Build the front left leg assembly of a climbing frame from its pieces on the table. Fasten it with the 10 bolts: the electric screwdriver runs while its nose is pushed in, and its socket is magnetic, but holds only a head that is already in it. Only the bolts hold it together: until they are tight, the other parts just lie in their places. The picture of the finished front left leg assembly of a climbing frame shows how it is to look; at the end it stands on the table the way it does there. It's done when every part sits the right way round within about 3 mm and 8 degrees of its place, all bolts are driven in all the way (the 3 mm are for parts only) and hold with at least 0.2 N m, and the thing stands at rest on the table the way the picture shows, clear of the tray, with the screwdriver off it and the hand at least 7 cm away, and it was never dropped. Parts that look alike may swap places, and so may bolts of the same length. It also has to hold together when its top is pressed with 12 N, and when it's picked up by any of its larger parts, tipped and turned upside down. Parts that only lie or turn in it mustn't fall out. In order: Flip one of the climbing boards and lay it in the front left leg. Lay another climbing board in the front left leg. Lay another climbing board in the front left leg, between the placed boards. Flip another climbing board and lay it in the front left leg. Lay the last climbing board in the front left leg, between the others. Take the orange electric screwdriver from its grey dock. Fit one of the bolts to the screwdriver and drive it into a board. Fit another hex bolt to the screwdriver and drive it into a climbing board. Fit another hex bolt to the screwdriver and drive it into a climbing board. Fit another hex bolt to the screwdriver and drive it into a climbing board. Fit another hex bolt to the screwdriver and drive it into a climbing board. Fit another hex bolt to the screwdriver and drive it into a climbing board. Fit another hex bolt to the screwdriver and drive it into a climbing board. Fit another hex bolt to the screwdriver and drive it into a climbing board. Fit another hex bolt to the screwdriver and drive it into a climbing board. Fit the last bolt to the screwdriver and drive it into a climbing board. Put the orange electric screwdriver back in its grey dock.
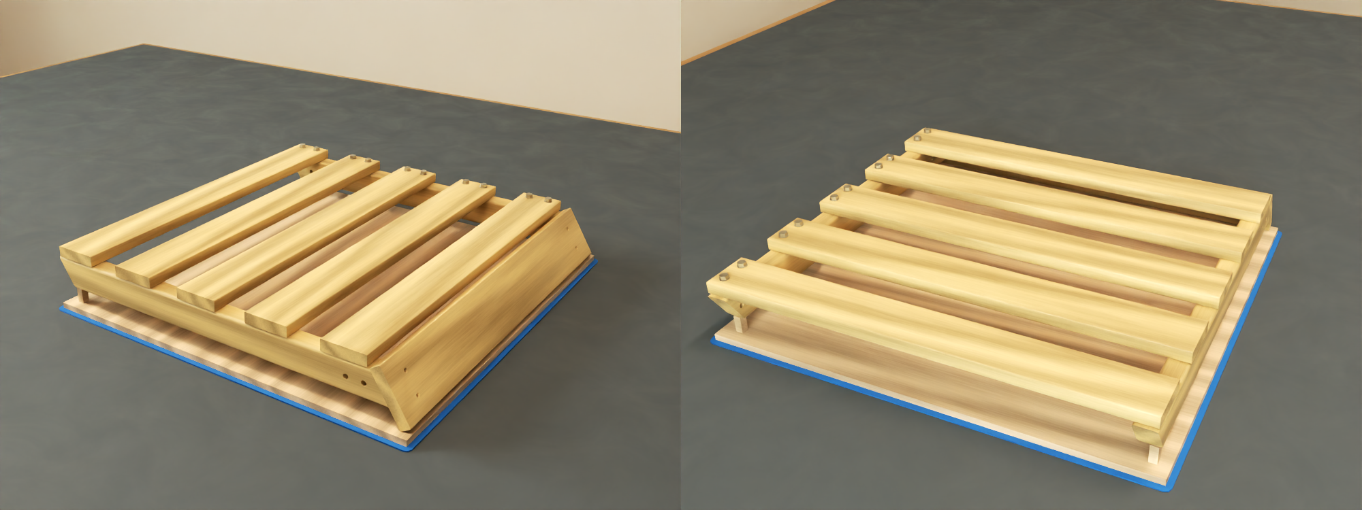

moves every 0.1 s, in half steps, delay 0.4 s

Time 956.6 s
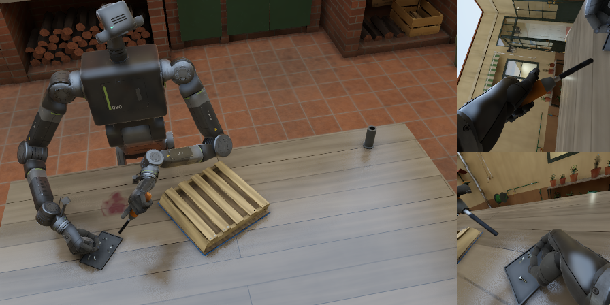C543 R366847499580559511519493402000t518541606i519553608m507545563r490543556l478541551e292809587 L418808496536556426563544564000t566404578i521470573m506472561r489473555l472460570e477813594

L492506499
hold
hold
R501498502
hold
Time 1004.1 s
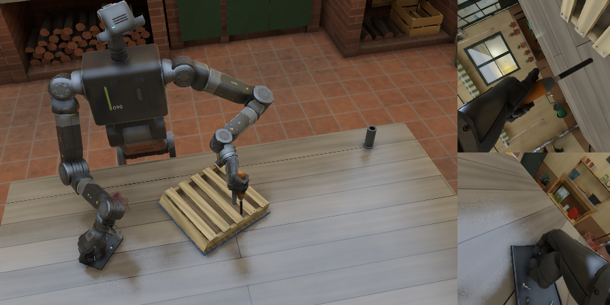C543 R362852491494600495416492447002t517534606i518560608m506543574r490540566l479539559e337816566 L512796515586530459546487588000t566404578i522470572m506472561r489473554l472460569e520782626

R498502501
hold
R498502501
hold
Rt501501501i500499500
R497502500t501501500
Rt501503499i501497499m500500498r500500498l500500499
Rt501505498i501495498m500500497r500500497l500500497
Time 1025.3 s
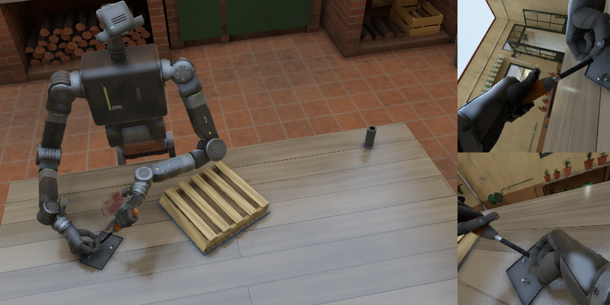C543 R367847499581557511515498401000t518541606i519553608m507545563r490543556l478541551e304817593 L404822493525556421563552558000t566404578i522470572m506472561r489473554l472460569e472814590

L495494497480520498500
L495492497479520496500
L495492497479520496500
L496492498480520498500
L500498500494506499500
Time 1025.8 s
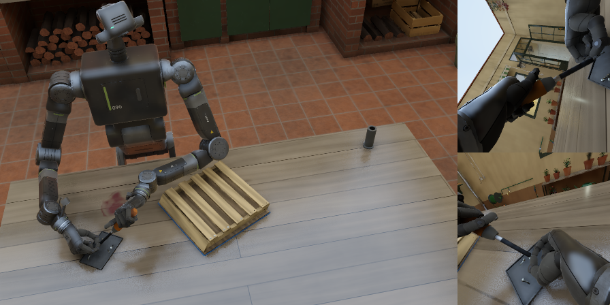C543 R366847499581557511514498401000t518541606i519553608m507545563r490543556l478541551e304817593 L402821492516546413570557543000t566404578i522470572m506472561r489473554l472460569e474814592

L504502502511488501500
L505504503521478504500
L507506505524476504500
L508506507524474504500
L508506507524474504500
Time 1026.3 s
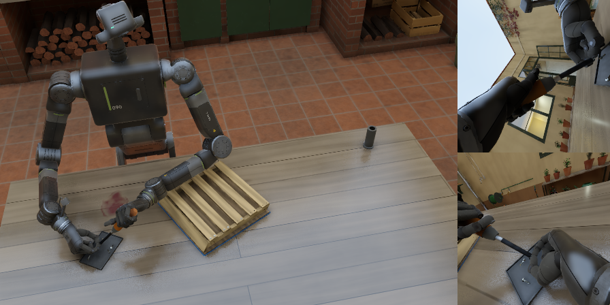C543 R367847499581557511515498401000t518541606i519553608m507545563r490543556l478541551e304817593 L400819491503532405576560523000t566404578i522470572m506472561r489473554l472460569e477813593

L508506507524474504500
L506504508524474504500
L506504508525474503500
L506504508525476503500
L506504508524476504500
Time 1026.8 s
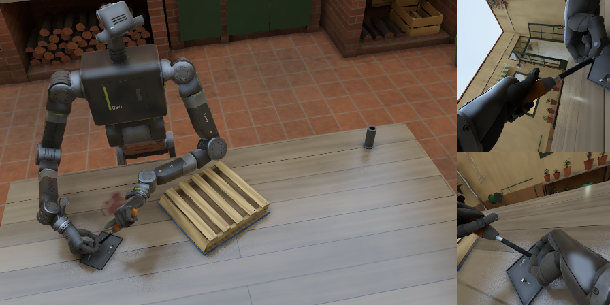C543 R366847499581557511515498401000t518541606i519553608m507545563r490543556l478541551e304817593 L402822492520550416567556549000t566404578i522470572m506472561r489473554l472460569e471816593

L505504509524474504500
L505502509522474502500
L505502509522474502500
L506502511524474504500
L503502510524476504500
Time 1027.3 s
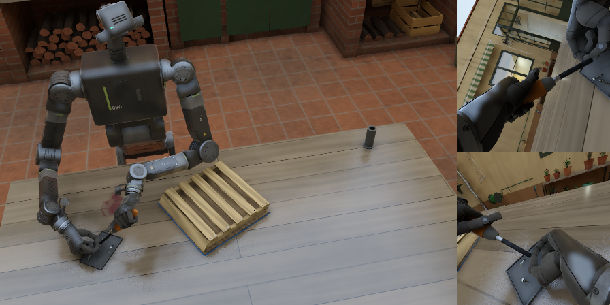C543 R366847499581557511515498401000t517541606i519553608m507545563r490543556l478541551e304817593 L404825495534568435552544573000t566404578i522470572m506472561r489473554l472460569e463817592

L503500507517482502500
hold
L501498502
hold
Le403524578
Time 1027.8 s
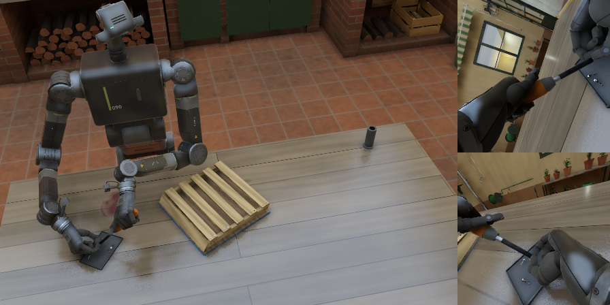C543 R366847499581557511515498401000t517541606i519553608m507545563r490543556l478541551e304817593 L406827498543580459533528590000t566404578i522470572m506472561r489473554l472460569e451818590

hold
hold
hold
hold
hold
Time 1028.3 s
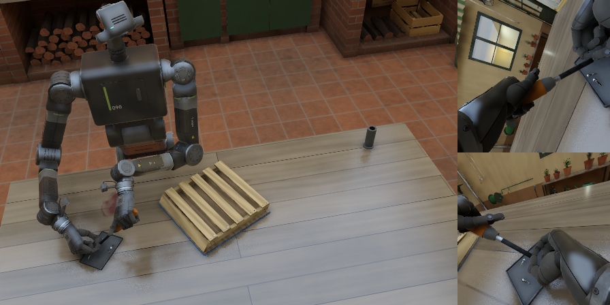C543 R367847498581557511514498401000t517541606i519553608m507545563r490543556l478541551e304817593 L406827498544582463530526592000t566404578i522470572m506472561r489473554l472460569e442820594

hold
hold
hold
hold
hold
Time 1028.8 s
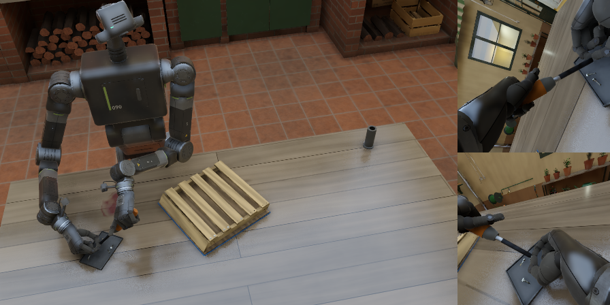C543 R367847499581557511515498401000t517541606i519553608m507545563r490543556l478541551e304817593 L406827499544582463530525592000t566404578i522470572m506472561r489473554l472460569e437821599

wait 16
L503498500e509500492
L503496500e517498486
Rt501504498i501495496 L504496499
Rt501502499i501498498 Le516496487
Rt500499500i500501500 L506496501e519496485
L511488501e528496480
Rt500498500i500502500 L518478503e535494477
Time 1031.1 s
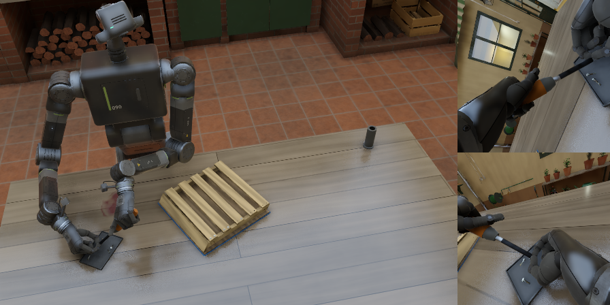C543 R367847499581557511515498401000t517541606i519553608m507545563r490543556l478541551e304817593 L406827499544582463530525592000t566404578i522470572m506472561r489473554l472460569e439821598

Rt500497500i500502500 L532464505501500494500e549488468
Rt500495500i499505500m500500502r500499501l500499501 L547450508502502490500
Rm500499505r500499502 L565434507503502485500
Rm500498507r500498506l501498505 L576424508502502480500
R500498500501500502500m500499507r500499504l501499504 L584422509503502475500e557480475
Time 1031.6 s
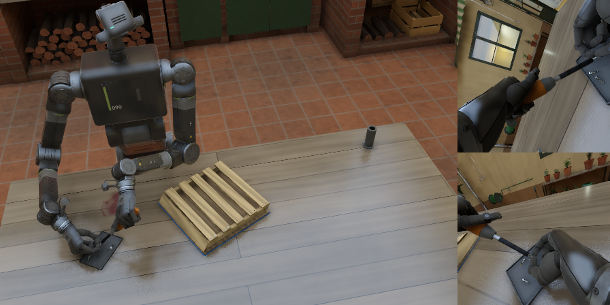C543 R367847499581557511515498401000t518540606i519555608m507545563r490543556l478541551e304817593 L408825499545581463530526592000t566404578i522470572m506472561r489473554l472460569e445820594

R500498500502502506500m500500505r500499507 L588428511504504473500
R499498498505506516500t500499500l501500502 L596440511504504473500
R496498498511512530500m500500502r500499503 L604456512503504475500
R492494496515522544500m500500502r500500502l500500502 L612466512503502475500e573488518
R491492495515530554500l500500502e522508482 L614472511503502475500
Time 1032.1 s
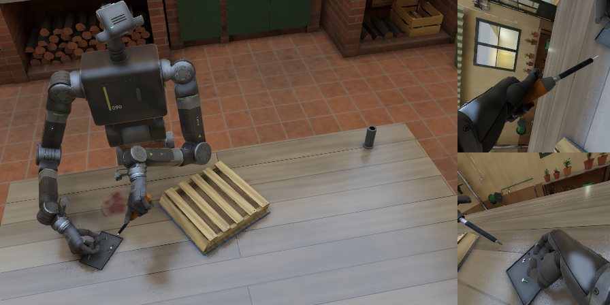C543 R366847499581557511515499401001t518535606i518560608m507543570r490541561l478539555e304817593 L425809501556574463536519591000t566404578i522470572m506472561r489473554l472460569e458816587

R489492493515536560500 L613476507503504475500
R488492492513540561500l501500502 L614476498503504475500
R488494492511544558500 L612480500503502475500
R491496492508550552500 L613482507503502475500
R489500493508556545500 L612486518503504475500
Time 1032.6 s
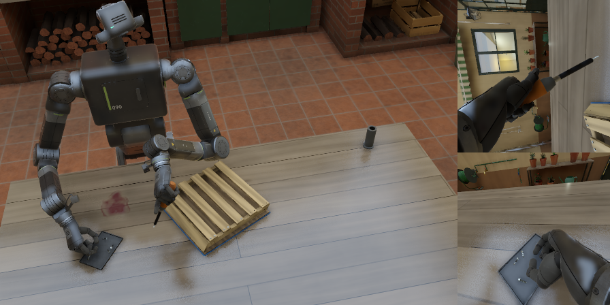C543 R364847498562578508499511401002t517534606i518560608m507543574r490540566l478539558e304817590 L452797503571560462542507591000t566404578i522470572m506472561r489473554l472460569e477811589

R488502494508562539500 L614488527503504475500
R489504496505564535500 L609496533502504478500
R491506495501564533500 L606500536502502483500
R491508495498560527500 L589512531501502489500
R492508496496554524500e556490468 L570524523e540454563
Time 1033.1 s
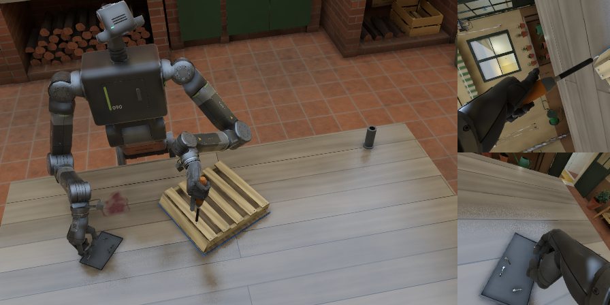C543 R359845497522598499453509412002t517534606i518560608m507543574r490541566l479539560e320820581 L481791504582542461545495589000t566404578i522470572m506472561r489473554l472460569e499802600

R493506498497540518500 L540528514502500499500
R495504497499524511500 L517522505
R496502498501510504500 L501514502
hold
R500500503500500500500 L497498503500500500500
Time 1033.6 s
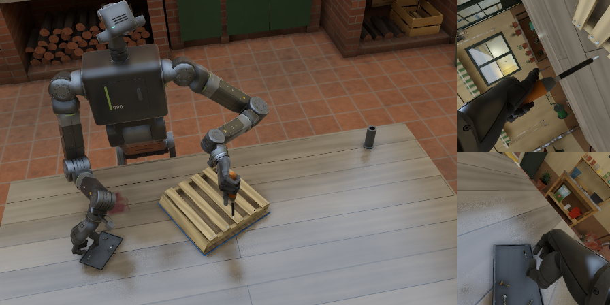C543 R356846496494600495414492450002t517534606i518560608m507543574r490541566l479539560e338819573 L506793512586531459546488588000t566404578i522470572m506472561r489473554l472460569e515789620

hold
hold
hold
R497498500
hold
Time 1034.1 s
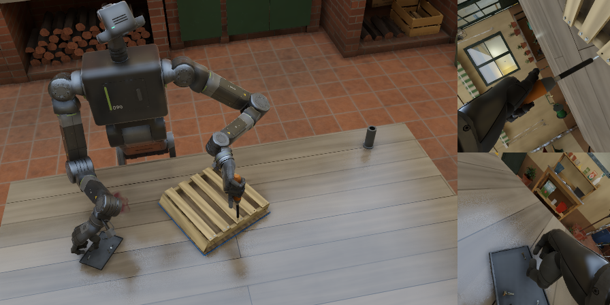C543 R356847496488599495409487460002t517534606i518560608m507543574r490541566l479539560e341818571 L509797512586531459546487588000t566404578i522470572m506472561r489473554l472460569e516788622

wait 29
L496498501
L494498499
L492502499
L494504499
L496506498
L497506500
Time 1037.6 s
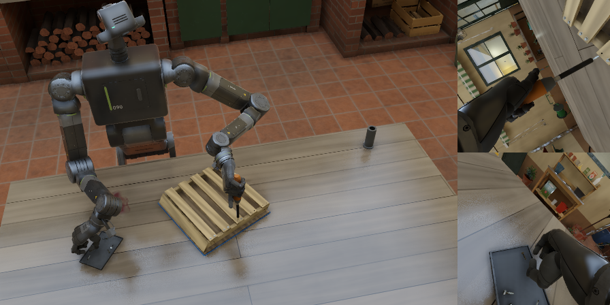C543 R356847496488599495409487460002t517534606i518560608m507543574r490541566l479539560e341818571 L509797512586531459546487588000t566404578i522470572m506472561r489473554l472460569e516788622

L497506500
L498506501
L498496501
hold
hold
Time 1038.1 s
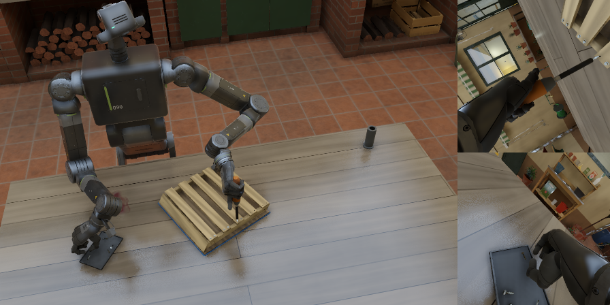C543 R356847496488599495409487460002t517534606i518560608m507543574r490541566l479539560e341818571 L508799512586531459546487588000t566404578i522470572m506472561r489473554l472460569e515790622

hold
hold
hold
hold
hold
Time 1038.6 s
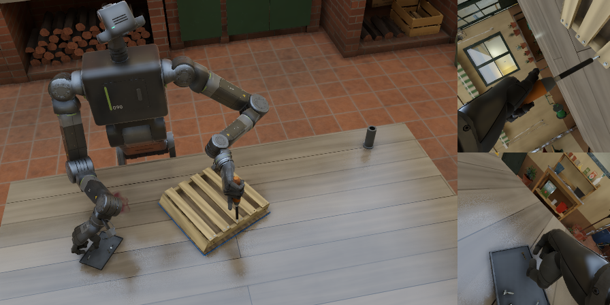C543 R356847496488599495409487460002t517534606i518560608m507543574r490541566l479539560e341818571 L508799512586531460546487588000t566404578i522470572m506472561r489473554l472460569e515790622

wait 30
L500498503
L502498506
L501498504
L499498498
L495500494
L495500494
